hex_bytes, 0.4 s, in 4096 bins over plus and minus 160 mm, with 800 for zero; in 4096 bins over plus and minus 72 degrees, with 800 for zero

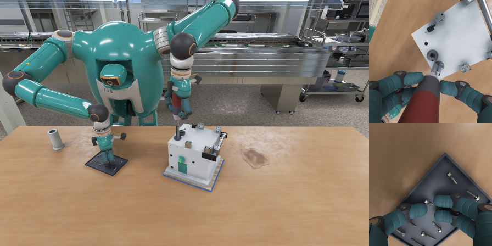R -313 604 645, 0 100 -1, 35 0 -94, 8, tips 0 -13 130, 12 12 131, -12 12 131. L -23 356 618, -8 99 12, 54 14 -83, 21, tips 0 19 129, 12 -17 130, -12 -21 130. Base. Camera 607, 0 54 84, 100 0 0

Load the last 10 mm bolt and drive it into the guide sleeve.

7FE7FE808800800800FFF8008547FD8007A57FC8007A67FE800800800800800800F39800800800800800800800800800800800800
